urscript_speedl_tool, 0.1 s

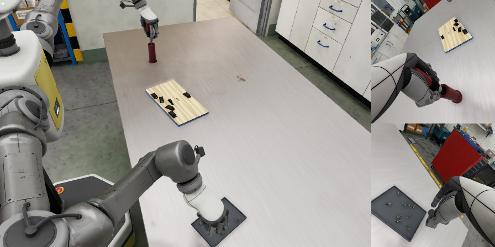R 68 707 369, 0 100 1, 74 1 -67, 0, tips 18 39 122, 19 63 124, 7 47 80, -11 43 71. L -190 641 1407, 3 100 6, -74 -2 67, 20, tips 15 -30 133, 27 -66 135, 7 -66 134, -11 -46 60. Base. Camera 794, 0 67 74, 100 0 0

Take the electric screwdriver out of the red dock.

speedl(in_tool([0.015, -0.001, -0.001, -0.01, -0.01, -0.13]), a=5) # right
rq_move(254) # right
set_thumb([0.000, 0.000, 0.000]) # right
set_index([0.000, 0.000, 0.000]) # right
set_middle([0.000, 0.000, 0.000]) # right
set_ring([0.000, 0.000, 0.000]) # right
speedl(in_tool([0.000, 0.001, -0.021, 0.00, 0.00, 0.00]), a=5) # left
rq_move(244) # left
set_thumb([0.000, 0.000, 0.000]) # left
set_index([0.000, 0.000, 0.000]) # left
set_middle([0.000, 0.000, 0.000]) # left
set_ring([0.000, 0.000, 0.000]) # left
set_base([0.000, 0.000, 0.00])
